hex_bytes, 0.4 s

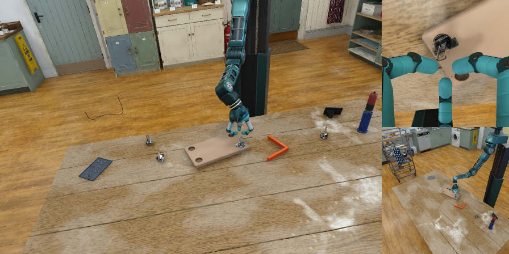R 158 772 1037, 3 100 5, -81 0 58, 22, tips 0 -20 137, 16 9 136, -16 9 136. Base. Camera 870, -6 56 82, 99 11 0

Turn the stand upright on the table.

7FE8007CC800800800DB0800800800800800800800800800800800800
